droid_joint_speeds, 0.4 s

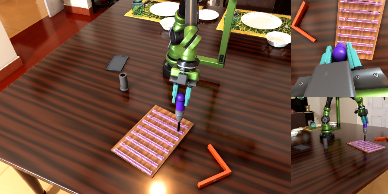R joints -42 12 -23 106 -16 51 7, 423 145 193, 34 1 -94, 4 -100 1, 35. Camera 1064 321 819, -66 -33 -68, -41 91 -4

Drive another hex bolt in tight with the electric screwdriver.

[0.01, 0.02, 0.00, 0.02, 0.02, -0.04, 0.00, 1.00]
